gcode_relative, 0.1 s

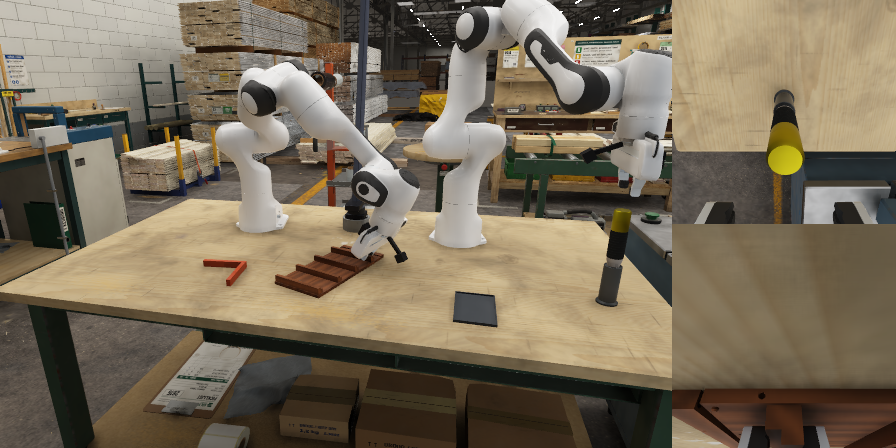R 306 101 27, -17 -43 -89, 93 -36 0, 17. L 424 718 290, 0 -1 -100, -100 0 0, 60. Camera 1548 340 538, -92 -25 -31, -25 97 -2

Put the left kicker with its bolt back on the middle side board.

T1 G91 G1 X2.2 Y-0.5 Z0.0 A0.0 B0.0 C0.0 S0.0
